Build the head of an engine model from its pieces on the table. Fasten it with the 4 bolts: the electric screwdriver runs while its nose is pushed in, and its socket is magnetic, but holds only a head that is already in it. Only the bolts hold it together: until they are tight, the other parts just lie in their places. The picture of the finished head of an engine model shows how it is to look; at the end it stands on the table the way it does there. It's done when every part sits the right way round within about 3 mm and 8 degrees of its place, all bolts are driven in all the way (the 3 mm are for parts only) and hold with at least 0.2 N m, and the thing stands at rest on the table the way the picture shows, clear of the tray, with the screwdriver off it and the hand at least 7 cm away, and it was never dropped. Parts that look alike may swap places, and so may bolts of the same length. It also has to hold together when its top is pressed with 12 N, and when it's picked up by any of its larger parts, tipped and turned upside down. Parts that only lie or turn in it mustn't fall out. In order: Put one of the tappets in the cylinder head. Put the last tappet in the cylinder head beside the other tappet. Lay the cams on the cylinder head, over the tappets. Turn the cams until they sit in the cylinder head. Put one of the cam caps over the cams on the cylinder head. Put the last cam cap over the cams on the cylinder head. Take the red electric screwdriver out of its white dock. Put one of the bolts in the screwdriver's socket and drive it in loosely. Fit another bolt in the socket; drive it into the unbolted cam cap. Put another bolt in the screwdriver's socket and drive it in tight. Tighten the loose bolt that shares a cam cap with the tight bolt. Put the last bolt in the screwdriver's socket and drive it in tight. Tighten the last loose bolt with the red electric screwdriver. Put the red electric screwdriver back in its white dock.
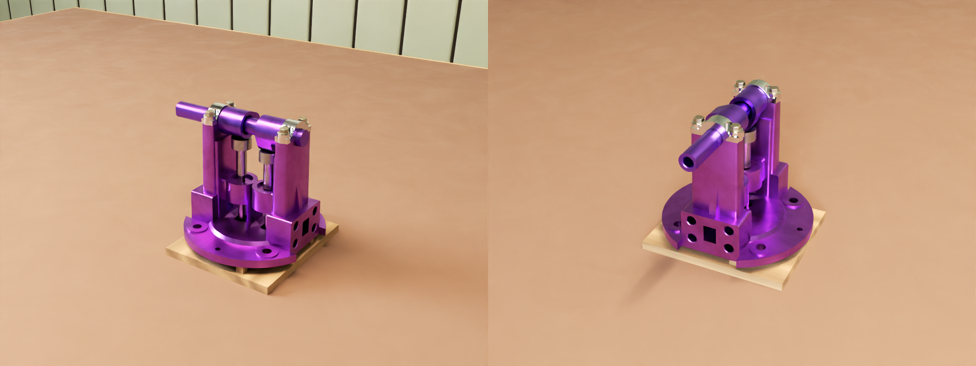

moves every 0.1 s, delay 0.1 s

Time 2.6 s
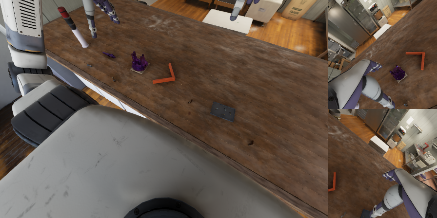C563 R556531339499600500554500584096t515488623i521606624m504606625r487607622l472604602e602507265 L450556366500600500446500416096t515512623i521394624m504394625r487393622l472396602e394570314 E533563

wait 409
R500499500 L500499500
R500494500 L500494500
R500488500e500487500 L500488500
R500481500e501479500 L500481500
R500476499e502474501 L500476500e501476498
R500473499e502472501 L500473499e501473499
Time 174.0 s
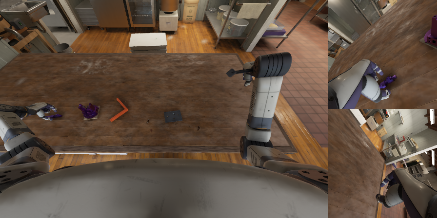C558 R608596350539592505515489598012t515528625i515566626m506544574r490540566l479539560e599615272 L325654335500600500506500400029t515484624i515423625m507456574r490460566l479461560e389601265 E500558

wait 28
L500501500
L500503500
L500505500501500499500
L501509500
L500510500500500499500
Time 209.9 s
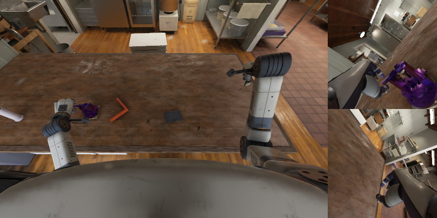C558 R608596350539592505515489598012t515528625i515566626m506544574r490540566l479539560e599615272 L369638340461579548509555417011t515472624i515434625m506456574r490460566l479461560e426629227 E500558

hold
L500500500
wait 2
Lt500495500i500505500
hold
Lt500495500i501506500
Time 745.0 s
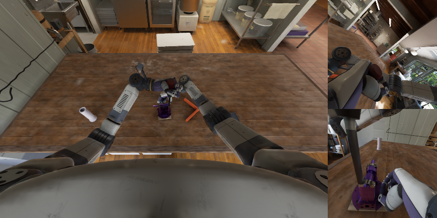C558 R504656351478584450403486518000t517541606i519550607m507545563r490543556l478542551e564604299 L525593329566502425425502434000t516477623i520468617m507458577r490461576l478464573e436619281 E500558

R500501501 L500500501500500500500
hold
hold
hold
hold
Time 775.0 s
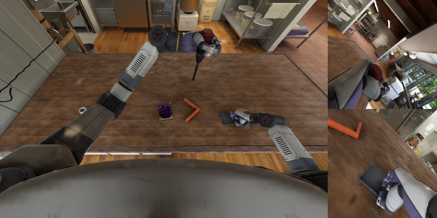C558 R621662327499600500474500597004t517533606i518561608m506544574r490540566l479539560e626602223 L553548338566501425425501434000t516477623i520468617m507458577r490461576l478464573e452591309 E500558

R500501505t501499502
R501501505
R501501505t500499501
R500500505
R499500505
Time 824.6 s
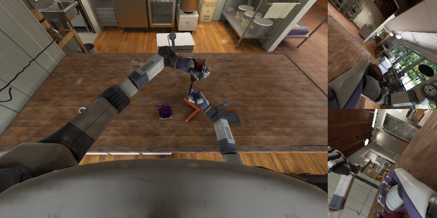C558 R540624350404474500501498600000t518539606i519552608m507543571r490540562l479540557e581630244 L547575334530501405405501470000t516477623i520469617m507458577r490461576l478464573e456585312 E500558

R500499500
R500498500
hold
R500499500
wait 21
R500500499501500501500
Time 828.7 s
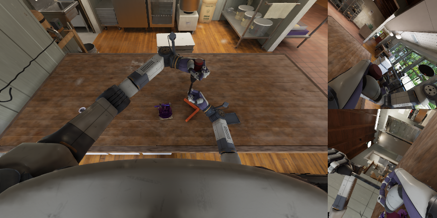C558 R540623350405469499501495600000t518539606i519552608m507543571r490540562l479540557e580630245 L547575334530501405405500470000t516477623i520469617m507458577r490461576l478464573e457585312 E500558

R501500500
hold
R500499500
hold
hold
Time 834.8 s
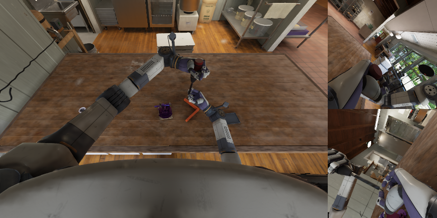C558 R540623350405469499501495600004t518533607i518561608m507543572r490540564l479540559e580630246 L547575334530501405405501470000t516477623i520469617m507458577r490461576l478464573e456585312 E500558

R505502500m500500501
R510503499r500500501
R515505499t500501500i500498500
R517505500501499499500t500505500i500495500 L496499499
R517501501503497498500i501495500 L489499496
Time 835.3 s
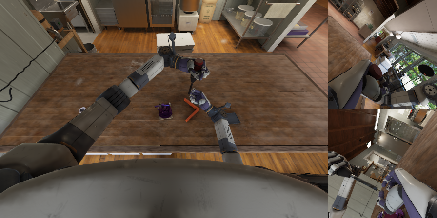C558 R544624350405469500501495600003t518533606i518560608m507543574r491540566l479539560e581630246 L547575334530501405405501470000t516477623i520469617m507458577r490461576l478464573e457585312 E500558

R511495503505495496500i501494500e516493514 L476499493
R502490504507492493500i501495500 L464498491
R493489505509490490500t500501500i500495500 L456498489
R486492506510489489500t500501500i500497499 L453499487e455511489
R481496506510489490500t500504500 L452502487
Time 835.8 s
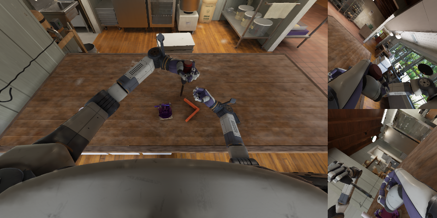C558 R548622351403480486489485598000t518538607i519552608m507543574r491540566l479539560e588626254 L533574331530501405405500470000t516477623i520469617m507458577r490461576l478464573e442590309 E500558

R479499506510489490500 L453506487
R479501505510489489500t500500499i500499499 L459513488e466508483
R479503504510489489500t501503497i501495497m500500499r500500499l500500499 L465520490
R480505503509489490500t501507495i502492495m500500497r500500497l500500498 L476522494
R479506504510489490500t502512493i503489493l501500497 L487521497
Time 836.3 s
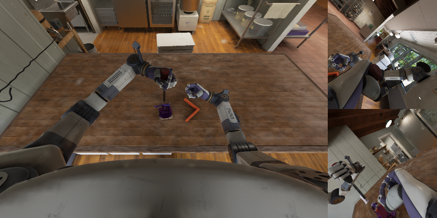C558 R537623353407503465465472589000t518539606i519551608m507543574r491540566l479539559e588621269 L510580324531501405405500470000t516477623i520469617m507458577r490461576l478464573e422596301 E500558

R480507504510489489500m500500497r500500497 L495516499
R480508503510489489500m500500497r500500497l501501497 L499511499
R480509503510490489500i502490494m500500497 L500505499
R480510502510489489500m500500497r499500497l500500498
R481511502510489490500m500500497r499500497l500500498
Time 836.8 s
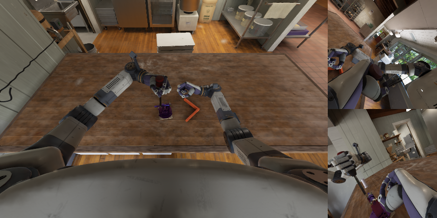C558 R526628355419529449442466574000t517540606i519550607m507543569r491540561l480539555e585615282 L506588323530501405405501470000t516477623i520469617m507458577r490461576l478464573e420599298 E500558

R481511502510489490500m500500497l500500498
R482512501510489489500m500500497r500501497l500501498
R482513501510489489500l500501498
R483515501510489489500m500501498
R484515500510489490500r500501499l500501499
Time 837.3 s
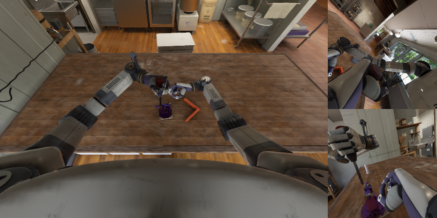C558 R517636355438553442422468553000t518540606i520550607m507543564r490541557l479540552e578608293 L506588323530501405405501470000t516477623i520469617m507458577r490461576l478464573e420599298 E500558

R485516499510489490500m500501499r500502499
R485517499510490489500m500501499l500501499
R487517498510490489500
R488518498511489489500
R490518497510490491500
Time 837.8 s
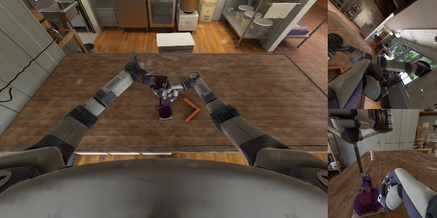C558 R510646355462573443408477531000t518540606i520550607m507545563r490543556l478542551e570602301 L506588323530501405405501470000t516477623i520469616m507458577r490461576l478464573e420599298 E500558

R492518496508491492500
R494517494505494494500
R495514493503497497500
R496512493
R498508495
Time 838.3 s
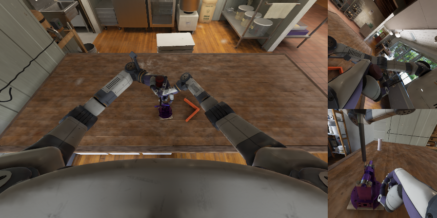C558 R507655353480583449402486516000t518540606i520550607m507545562r490543556l478542551e565600302 L506588323530501405405501470000t516477623i520469616m507458577r490461576l478464573e420599298 E500558

R499504498
hold
R500500500
hold
hold
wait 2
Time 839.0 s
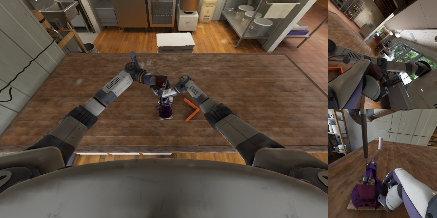C558 R506658352480584449402486515000t518540606i520550607m507545562r490543556l478542551e564601301 L506588323530501405405501470000t516477623i520469616m507458577r490461576l478464573e420599298 E500558

hold
hold
hold
hold
hold
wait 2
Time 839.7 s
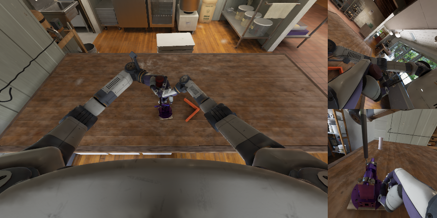C558 R506658351480584449402486516000t518540606i520550607m507545562r490543556l478542551e564601301 L506588323530501405405501470000t516477623i520469616m507458577r490461576l478464573e420599298 E500558

hold
hold
hold
hold
hold
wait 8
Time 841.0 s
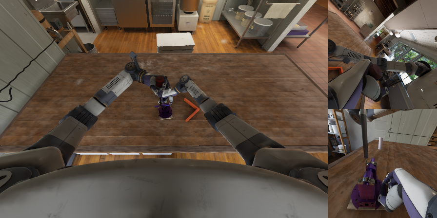C558 R506658352480584449402486516000t518540606i520550607m507545562r490543556l478542551e564601301 L506588323530501405405501470000t516477623i520469616m507458577r490461576l478464573e420599298 E500558

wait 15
Lt503490498
hold
hold
hold
Lt502490499
hold
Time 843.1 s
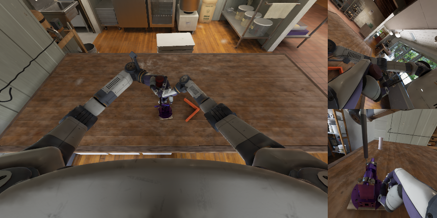C558 R506658352480584449402486516000t518540606i520550607m507545562r490543556l478542551e564601301 L506588323530501405405501470000t516477623i520469616m507458577r490461576l478464573e420599298 E500558

hold
hold
Li502509494
hold
hold
hold
Lm500500496
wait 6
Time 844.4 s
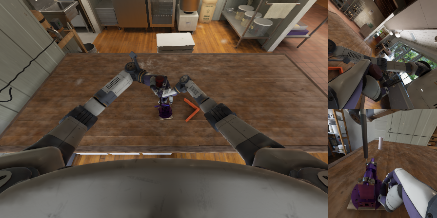C558 R506658352480584449402486516000t518540606i520550607m507545562r490543556l478542551e564601301 L506588323530501405405501470000t516477624i520468617m507458577r490461576l478464573e420599298 E500558

hold
hold
hold
Li502510493
hold
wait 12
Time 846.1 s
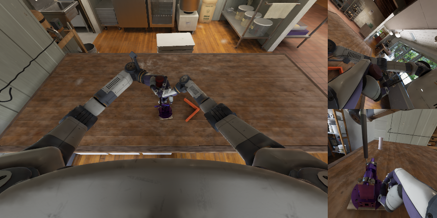C558 R506658352480584449402486516000t518540606i520550607m507545562r490543556l478542551e564601301 L506588323530501405405501470000t516477624i520469617m506458577r490461576l478464573e420599298 E500558

hold
hold
hold
hold
hold
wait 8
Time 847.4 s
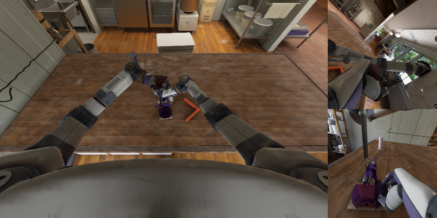C558 R506658352480584449402486516000t518540606i520550607m507545562r490543556l478542551e564601301 L506588323530501405405501470000t516477624i520469617m506458577r490461576l478464573e420599298 E500558

hold
hold
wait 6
L500501500
L500502501
L500501501501500500500
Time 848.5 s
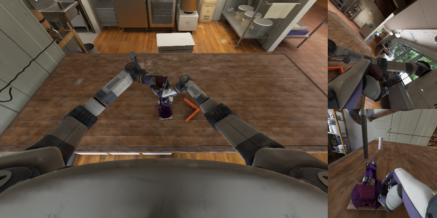C558 R506658352480584449402486516000t518540606i520550607m507545562r490543556l478542551e564601301 L506588323530501405405501470000t516477624i520469617m506458577r490461576l478464573e420599298 E500558

L500500500
L500500499
L500501499
hold
L500501500
L500501500
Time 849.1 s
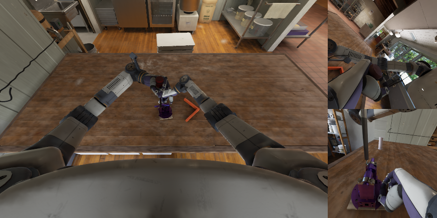C558 R506658352480584449402486516000t518540606i520550607m507545562r490543556l478542551e564601301 L506589323530501405405501470000t516477624i520469617m506458577r490461576l478464573e420599298 E500558

L500501500
L500501500
L500501500
L500501499
L500501499
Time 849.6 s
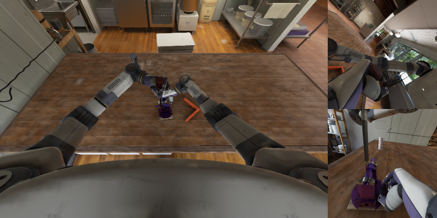C558 R506658352480584449402486516000t518540606i520550607m507545562r490543556l478542551e564601301 L506590323530501405405501470000t516477624i520469617m506458577r490461576l478464573e421599297 E500558

L500501500
L500501500
L500501500
L500501500
L500502500
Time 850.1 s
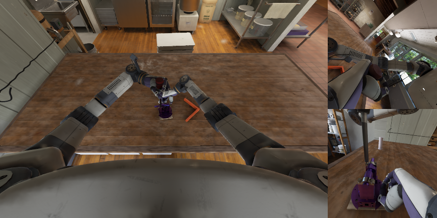C558 R506658352480584449402486516000t518540606i520550607m507545562r490543556l478542551e564601301 L506591323530501405405501470000t516477624i520469617m507458577r490461576l478464573e421600297 E500558

L500499500
hold
hold
hold
hold
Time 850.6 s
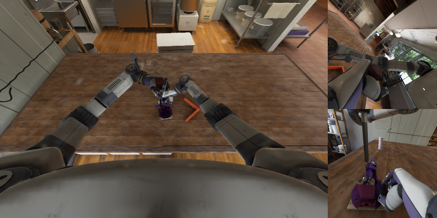C558 R506658352480584449402486516000t518540606i520550607m507545562r490543556l478542551e564601301 L506590323530501405405501470000t516477624i520469617m506458577r490461576l478464573e421600297 E500558

hold
hold
hold
hold
hold
hold
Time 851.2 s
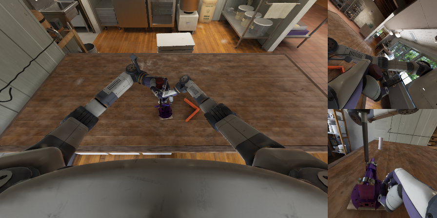C558 R506658352480584449402486516000t518540606i520550607m507545562r490543556l478542551e564601301 L506590323530501405405501470000t516477624i520469617m507458577r490461576l478464573e421600297 E500558

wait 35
L500499500
hold
hold
hold
hold
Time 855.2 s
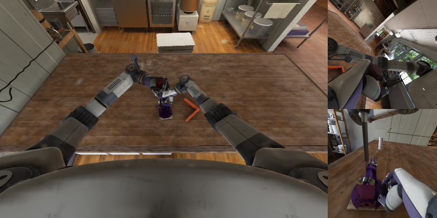C558 R506658352480584449402486516000t518540606i520550607m507545562r490543556l478542551e564601301 L506590323530501405405501470000t516477624i520469617m506458577r490461576l478464573e421600297 E500558

L500500500
L500501500
hold
L500501499
hold
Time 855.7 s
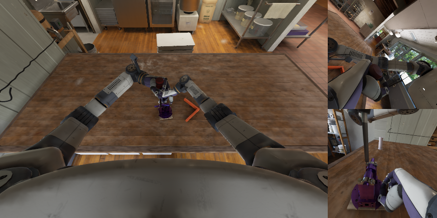C558 R506658352480584449402486516000t518540606i520550607m507545562r490543556l478542551e564601301 L506591324530501405405501470000t516477624i520469617m507458577r490461576l478464573e421600297 E500558

hold
hold
hold
hold
hold
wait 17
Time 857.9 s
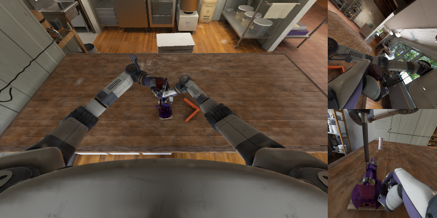C558 R506658352480584449402486516000t518540606i520550607m507545562r490543556l478542551e564601301 L506591323530502405405501470000t516477624i520469617m507458577r490461576l478464573e421600297 E500558

hold
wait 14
L500500501
L500498501
hold
L500498500
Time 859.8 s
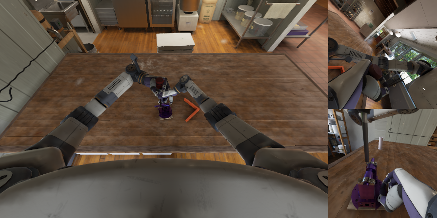C558 R506658352480584449402486516000t518540606i520550607m507545562r490543556l478542551e564601301 L506591323530502405405501470000t516477624i520469617m506458577r490461576l478464573e421600297 E500558

L500499499
hold
hold
L500500500
hold
L500501499
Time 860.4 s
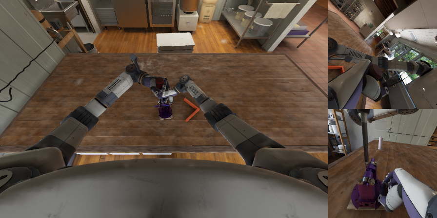C558 R506658352480584449402486516000t518540606i520550607m507545562r490543556l478542551e564601301 L506591323530501405405501470000t516477624i520469617m506458577r490461576l478464573e421600297 E500558

hold
hold
hold
hold
hold
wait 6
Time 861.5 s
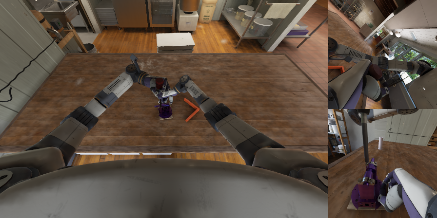C558 R506658352480584449402486516000t518540606i520550607m507545562r490543556l478542551e564601301 L506591323530502405405501470000t516477624i520469617m506458577r490461576l478464573e421600297 E500558

hold
hold
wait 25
L500502500
L500503500
L500504500
